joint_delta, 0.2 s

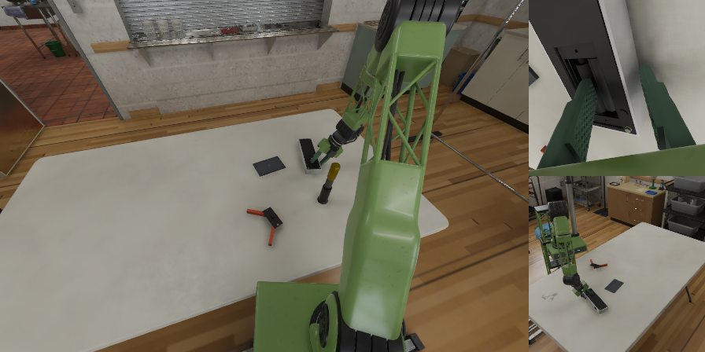R joints 12 46 113 45 38 -57, 773 -45 20, -3 45 -89, 7 -89 -45, 43. Torso joints 587. Base. Head 2 48. Camera 19 197 747, 67 2 -74, 3 -100 0

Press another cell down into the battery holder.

R502498499496502503500 B500500500
